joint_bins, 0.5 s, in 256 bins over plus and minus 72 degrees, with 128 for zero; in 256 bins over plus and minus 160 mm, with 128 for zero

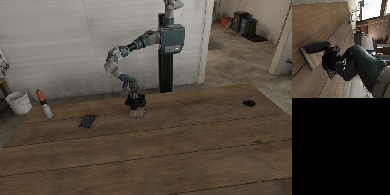R joints 63 63 -50 72 113 -72 -106, 625 -362 153, 57 3 -82, -5 100 0, 2, tips 18 34 106, 19 56 107, 7 45 63, -10 43 56, -22 42 51. Torso joints 594. Base. Camera 1582 -343 761, -83 6 -56, 11 99 -6

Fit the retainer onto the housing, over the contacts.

133 127 129 127 126 123 131 18 128 125 128 127 131 128 128 127 132 128 127 131 127 127 128 128 128 128 128
